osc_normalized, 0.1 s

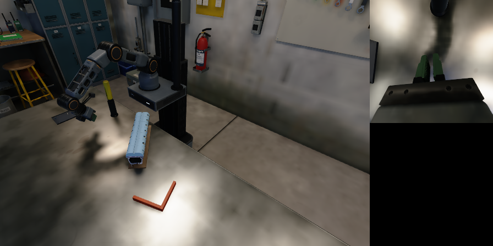R 531 62 828, -49 -21 -85, -42 91 2, 11. Base. Camera 835 1017 1476, -60 -51 -62, -66 75 2

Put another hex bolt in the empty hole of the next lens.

[0.022, -0.086, -0.014, 0.012, -0.047, 0.105, 0.77, 0.000, 0.000, 0.000]
